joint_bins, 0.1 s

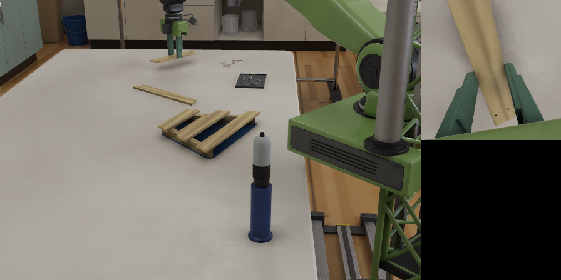R joints 8 64 61 0 55 -99, 1096 -143 796, 0 0 -100, -100 -3 0, 38. Torso joints 619. Base. Camera -662 1166 1381, 70 -59 -39, -65 -76 -2

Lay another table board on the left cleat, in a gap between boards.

127 125 134 127 125 142 79 128 128 128 128
